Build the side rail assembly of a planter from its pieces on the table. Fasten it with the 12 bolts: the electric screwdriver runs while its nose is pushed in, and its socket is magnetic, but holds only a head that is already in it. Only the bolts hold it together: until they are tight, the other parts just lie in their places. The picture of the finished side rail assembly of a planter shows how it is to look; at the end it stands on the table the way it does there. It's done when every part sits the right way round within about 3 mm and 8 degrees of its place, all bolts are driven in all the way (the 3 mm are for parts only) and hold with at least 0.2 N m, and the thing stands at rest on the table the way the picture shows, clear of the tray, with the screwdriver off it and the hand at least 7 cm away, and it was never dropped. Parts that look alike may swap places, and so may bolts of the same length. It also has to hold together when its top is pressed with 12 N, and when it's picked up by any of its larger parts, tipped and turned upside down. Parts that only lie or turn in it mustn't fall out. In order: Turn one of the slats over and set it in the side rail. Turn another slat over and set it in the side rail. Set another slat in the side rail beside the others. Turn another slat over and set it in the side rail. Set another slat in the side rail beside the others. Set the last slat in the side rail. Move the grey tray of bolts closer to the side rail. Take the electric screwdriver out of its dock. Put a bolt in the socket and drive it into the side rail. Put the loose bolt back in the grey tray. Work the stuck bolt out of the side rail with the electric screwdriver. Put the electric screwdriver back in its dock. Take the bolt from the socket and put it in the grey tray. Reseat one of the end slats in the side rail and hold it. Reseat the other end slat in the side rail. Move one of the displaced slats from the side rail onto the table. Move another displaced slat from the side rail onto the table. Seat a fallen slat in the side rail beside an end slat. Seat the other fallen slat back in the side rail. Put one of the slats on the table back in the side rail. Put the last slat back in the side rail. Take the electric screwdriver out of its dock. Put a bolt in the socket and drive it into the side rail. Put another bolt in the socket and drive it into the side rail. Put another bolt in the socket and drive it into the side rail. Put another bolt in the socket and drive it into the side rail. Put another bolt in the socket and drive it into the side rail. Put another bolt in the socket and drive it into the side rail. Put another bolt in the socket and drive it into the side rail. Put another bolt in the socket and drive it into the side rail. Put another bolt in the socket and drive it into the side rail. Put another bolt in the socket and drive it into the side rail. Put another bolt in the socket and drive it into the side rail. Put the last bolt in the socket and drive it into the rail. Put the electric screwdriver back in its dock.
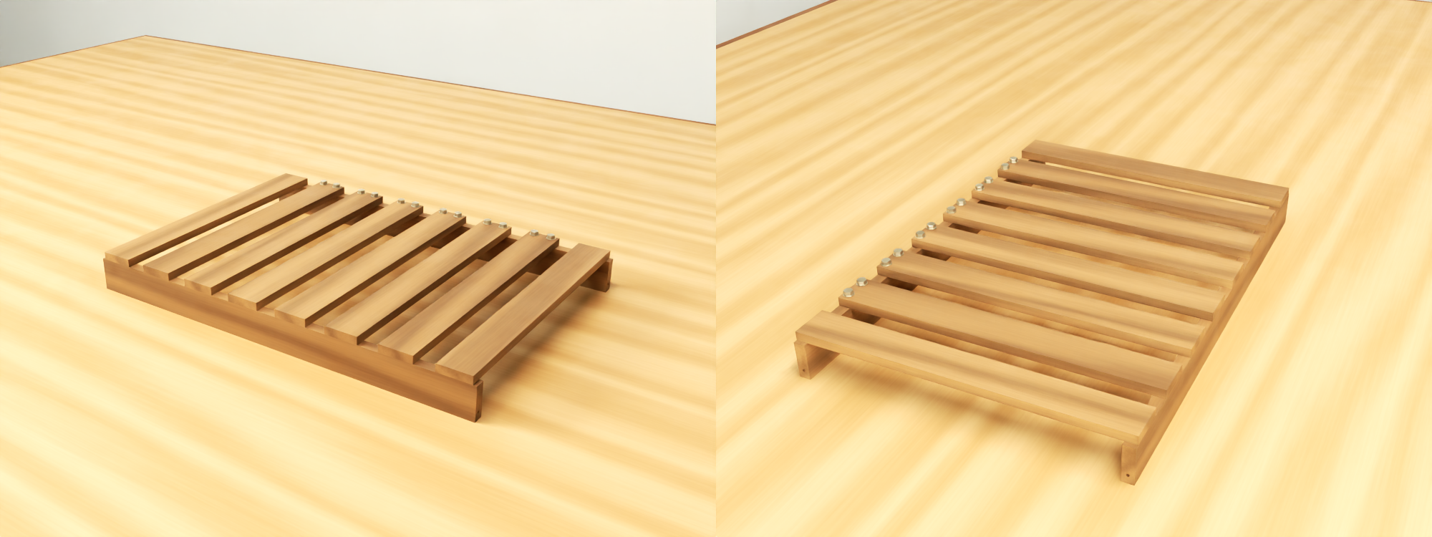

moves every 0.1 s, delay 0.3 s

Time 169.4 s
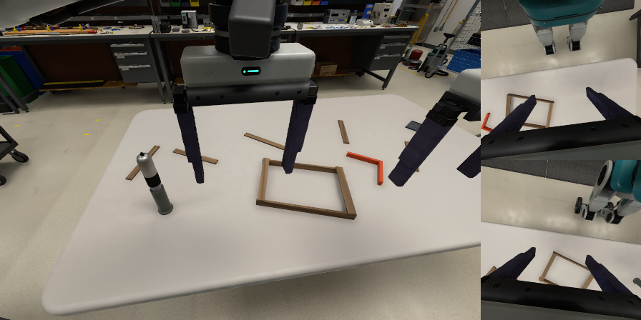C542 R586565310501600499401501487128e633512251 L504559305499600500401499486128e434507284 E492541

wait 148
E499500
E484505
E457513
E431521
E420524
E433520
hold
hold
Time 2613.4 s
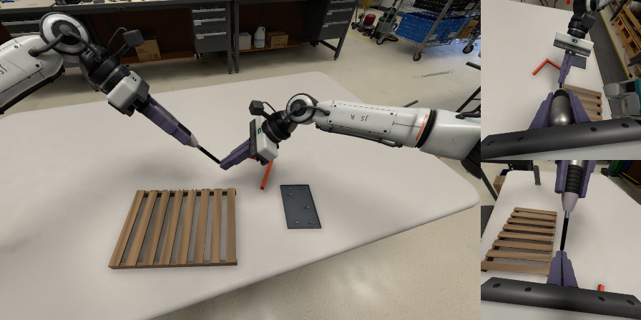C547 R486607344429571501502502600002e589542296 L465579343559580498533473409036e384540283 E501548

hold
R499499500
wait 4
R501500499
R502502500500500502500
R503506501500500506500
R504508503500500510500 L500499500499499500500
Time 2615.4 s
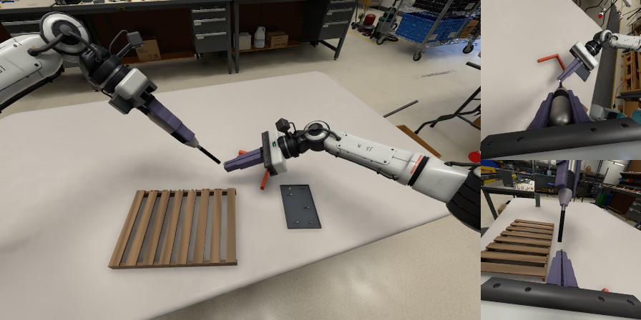C547 R488611346411546501502502600002e594562288 L465579342560580498567449446036e384539283 E501548

L500498500489485500500
L500498500493491500500
L500498500497496500500
hold
hold
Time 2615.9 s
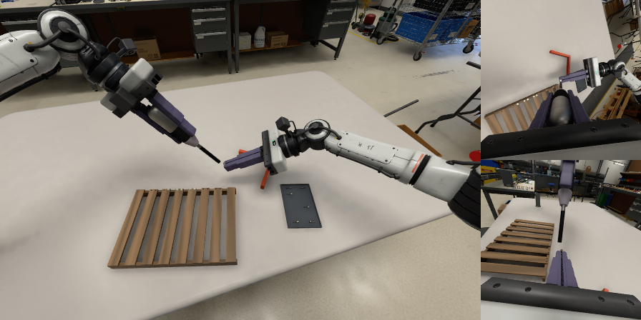C547 R488610346411546501502502600002e594561289 L466578342560580499580440493036e383535283 E501548

L500499499500500500500
hold
L500499500
hold
hold
hold
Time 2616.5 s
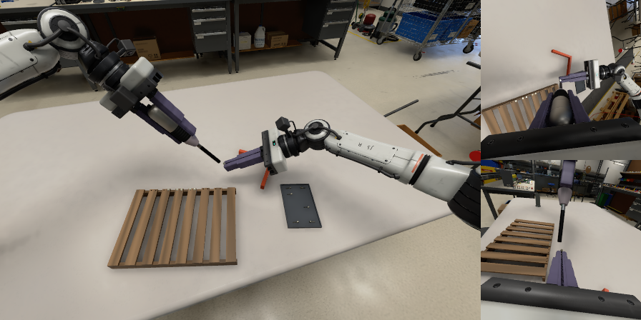C547 R488610346411546501502502600002e594561289 L466577342560580499580440498036e383535283 E501548

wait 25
R499499498
R498497497
R497495496
R496493495
R496493496
R496494498
R497495499
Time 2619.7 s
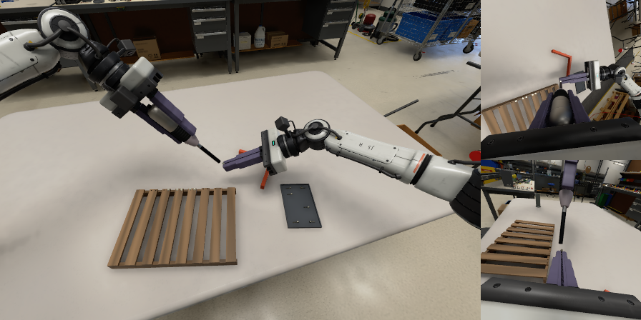C547 R487610345411546501502502600002e595561289 L466577342560580499580440498036e383535283 E501548

R498497500
R499498500500500499500
R499499500
R499499500500500496500
R499500500500500493500
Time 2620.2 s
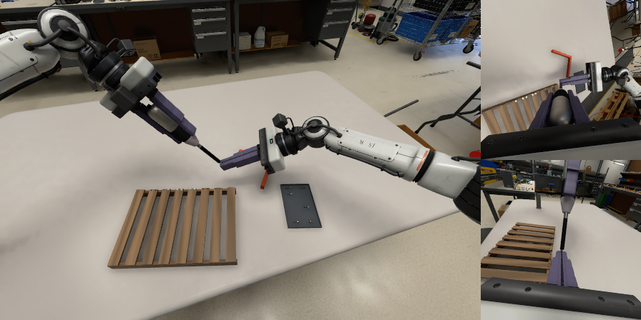C547 R485607344412547501502502600002e595559289 L466577342560580499580440498036e383535283 E501548

R499499500500500490500
R500499499500500488500
R501498499500500487500
R501499499499500487500
R501499500499500491500 L501500500
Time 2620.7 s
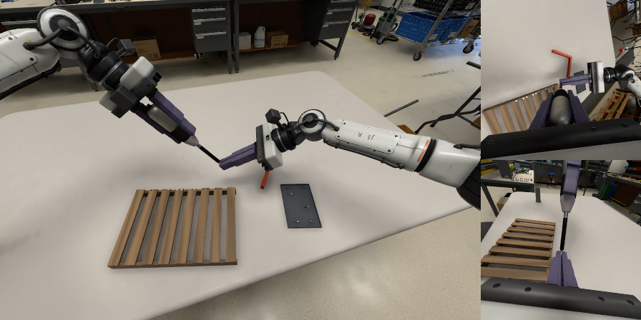C547 R485607344417556501503502600002e594553292 L466577342559580499580441498036e383535283 E501548

hold
hold
hold
hold
hold
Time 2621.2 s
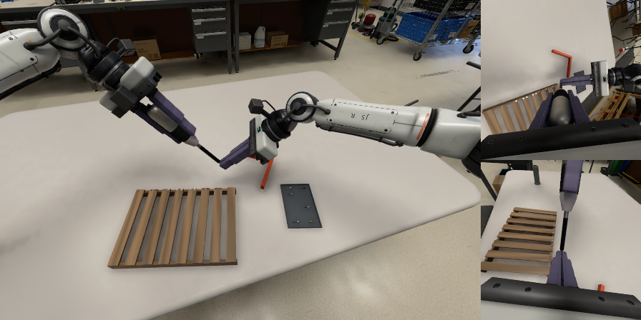C547 R486606344430571501503502600002e590542296 L466577342559580499580440498036e383535283 E501548

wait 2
L500500500503503499500
R500499499 L500500500508511499500
L500500500512517500500
R500500499 L500500500515520500500
L500500501517522499500
L499500501517523499500
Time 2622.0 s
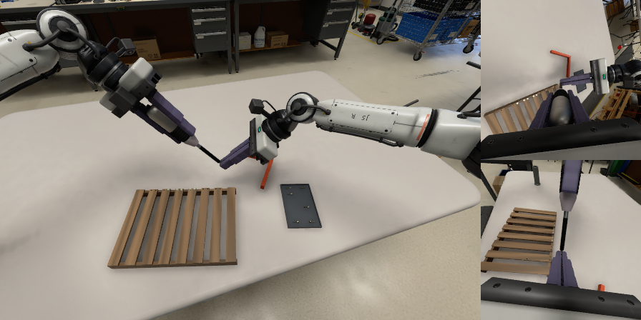C547 R486606344429571501503502600002e590542296 L466578342560580499579440489036e383535283 E501548

R500499499 L499499501518524500500
L499499501519525500500
L499499501519525499500
R501500500 L499500501518524499500
L500499501516520500500
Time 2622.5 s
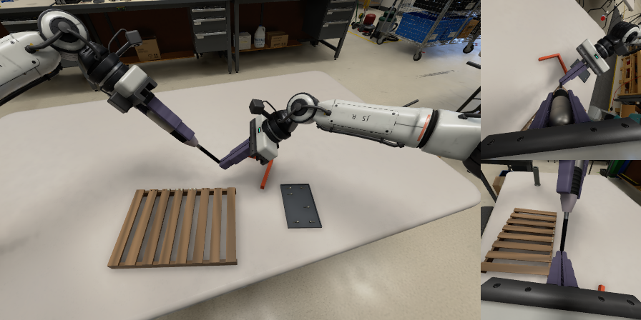C547 R486606344429570501503502600002e590542296 L465578342559580498564451440036e384537283 E501548

L500499501511514500500
L500499500504505500500
L500499500497495500500
R500499499 L500498500495491501500
L500498500497494500500
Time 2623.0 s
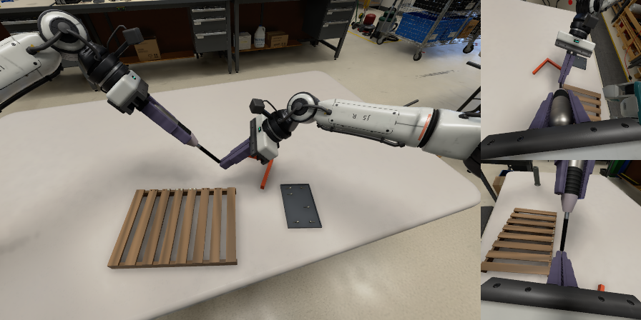C547 R486606344429570501503502600001e590542296 L465579343559580497532473409036e384539283 E501548

hold
hold
hold
hold
hold
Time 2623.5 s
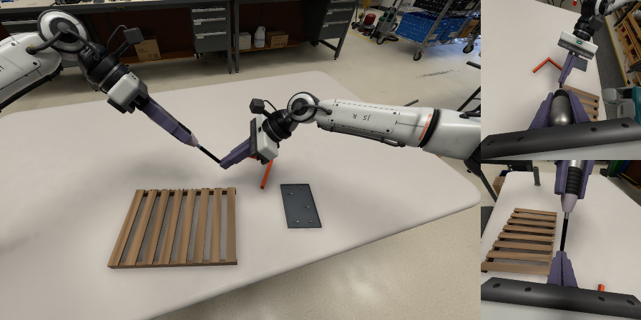C547 R486606344429570501503502600001e590542296 L465578343559580498539469413036e384539283 E501548

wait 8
R500500500
R500500500500499500524
R499501500
R499501500500500500500
R500500499
hold
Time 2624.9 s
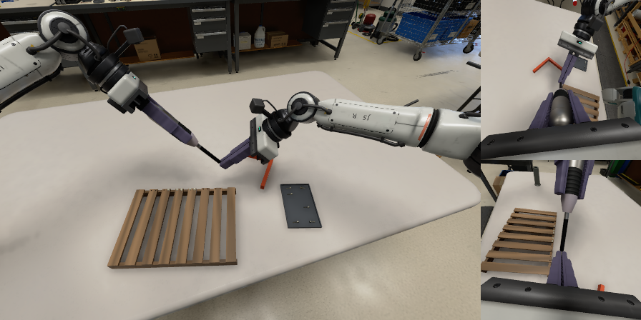C547 R486606344429570501503502600001e590542296 L465578343559580498539469413036e384539283 E501548

hold
hold
R503499501
R507499500500500500485
R512499499498503499500 L498500499498499501500
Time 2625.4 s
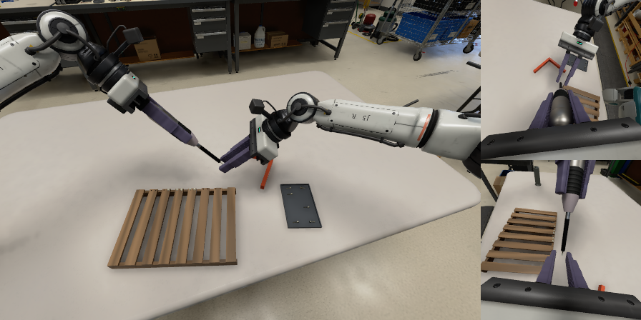C547 R486606343429570501503502600025e590542296 L465578343559580499539469413036e384539283 E501548

R517500498494506498500 L496500498497496503500
R520501497489512496500 L492501496495492506500
R521504494484518494500 L486502494492488510500
R521505493481522493500e507480497 L482503493490483512500
R520506492480524493500 L480504492489480514500
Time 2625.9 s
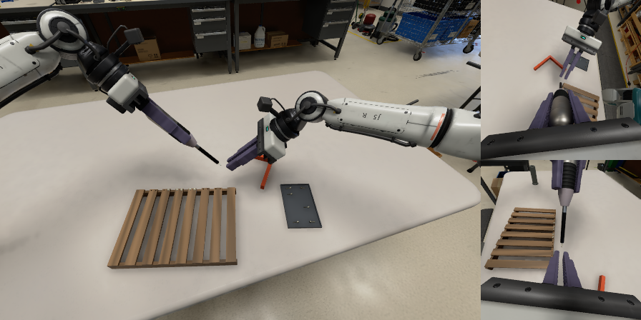C547 R492606343431572501510508599010e593541295 L464579342557582498544468416036e384539283 E501548

R519506492480526493500 L479504492489478515500
R519508492480527492500 L479505491490477516500
R518506493481527492500 L479503492492477516500
R518506492482527492500e498480499 L479503491494477515500
R518506492483528492500 L479504492495477515500e502494501
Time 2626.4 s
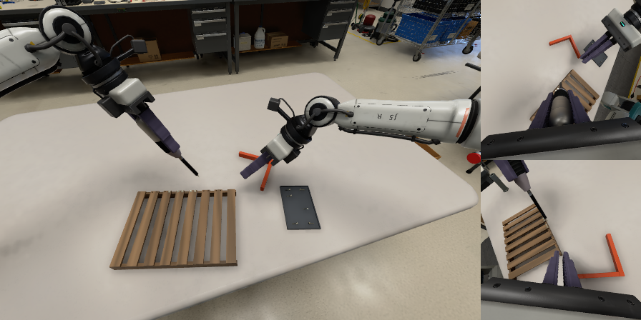C548 R503613338440580502549534580010e598536292 L456586338538593497574468440036e384536283 E501548

R519506493484529492500 L480504492496477515500
R519505493485529492500 L484504494498481512500
R520507492485530492500 L488507494499486509500
R519507492486530492500 L492507496499491506500
R519506492488530492500e497486499 L497505498
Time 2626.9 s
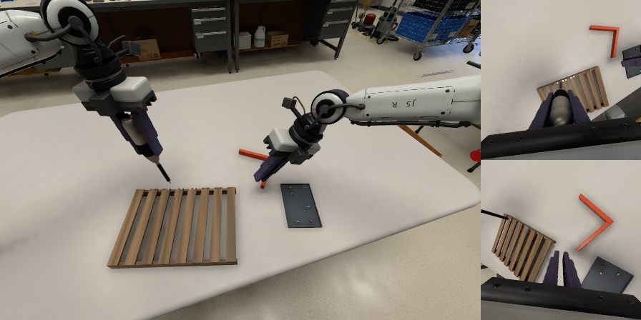C547 R513611334455589502587543524010e597521292 L443584334508600497599492486036e384527284 E501548

R520506493489531492500e502495498
R520506493490532491500e502499498 L500500500500499500500
R519506493490532492500e502500498
R519505493491532492500e503500499
R520506492493532492500e504503499
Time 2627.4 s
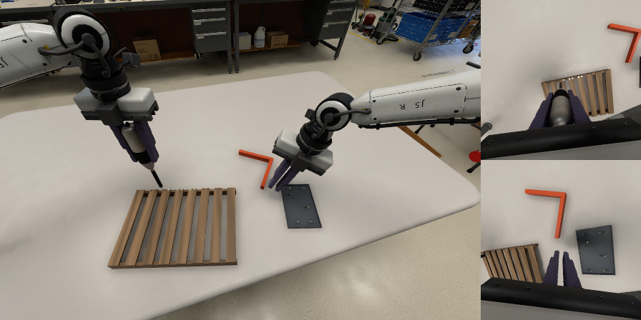C547 R522615330469595502590530468010e597515291 L440588332501600497600499497036e385528284 E501548

R519506492494532492500e505506498
R519506493494533492500e504504499
R520504494495533492500e501500499
R519504493497531492500e502503499
R517505492498529492500
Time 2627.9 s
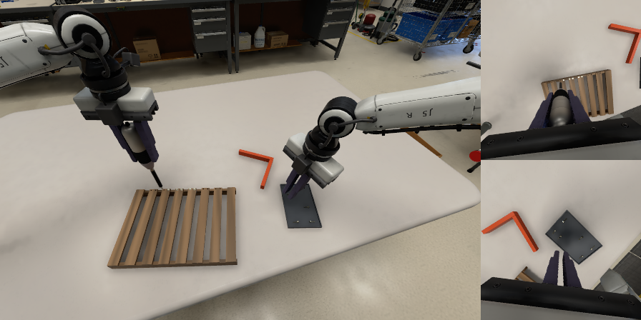C547 R533618326486599501552508415010e599516290 L440588332501600497600499498036e385528284 E501548

R513503494499523494500
R509503496499516496500
R505502498500509498500
R502500499500503499500
hold
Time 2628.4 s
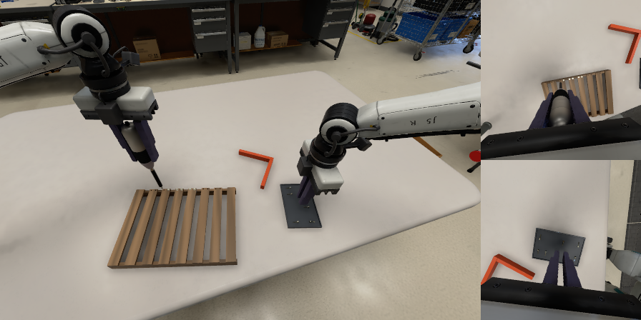C547 R541620323500600501503501400010e600516289 L440587332501600497600499498036e385528284 E501548

hold
hold
hold
hold
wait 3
R500500500
